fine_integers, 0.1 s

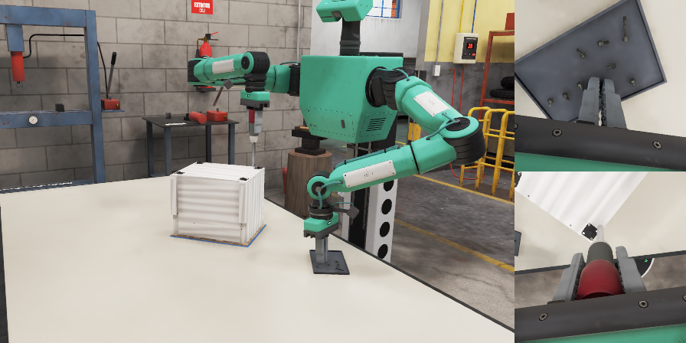R 469 -10 331, 1 0 -100, -10 -99 0, 36. L 490 347 16, -2 7 -100, 97 25 0, 4. Base. Camera 1371 1210 559, -58 -78 -24, -80 60 2
46904,-1037,33086,-31340,1630,-137,3604,49000,34693,1570,-18907,-24343,-691,414,0,0,0

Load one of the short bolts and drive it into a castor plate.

46946,-989,32709,-31338,1631,-41,2673,48984,34637,1455,-18913,-24339,-701,1400,-1,-3,-1
